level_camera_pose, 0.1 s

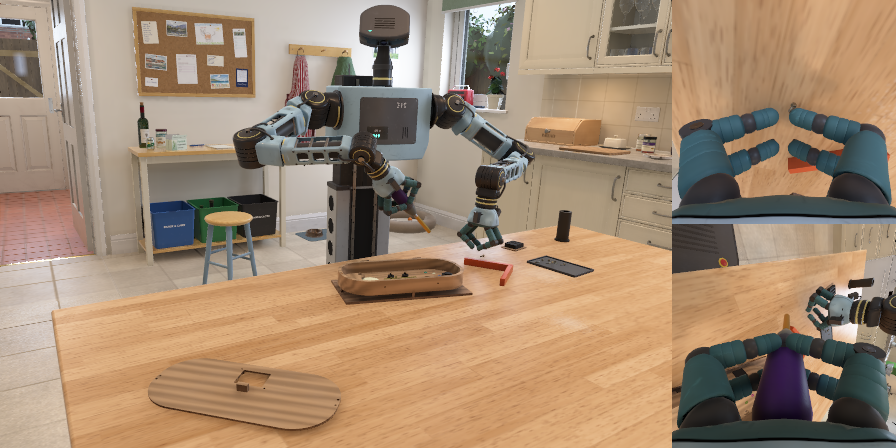R 201 301 1394, 59 73 35, 71 -67 20, 3, tips 18 -10 107, 19 9 107, -19 11 107, -19 -11 107. L 430 451 1474, -7 100 -3, 71 3 -70, 8, tips 19 12 109, 19 -12 109, -19 -12 109, -19 12 109. Base. Camera 1228, 1 25 97, 100 -2 0
R550575599559573535571433520003t500500500i500500500m500500500r500500500 L608613619493600497571503430008t500500500i500500500m500500500r500500500 B500500500

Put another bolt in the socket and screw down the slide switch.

R550575599559573535571433520000t500509493i501489492m501487490r501512490 L606613618500600500544500410009i500499500m500499500
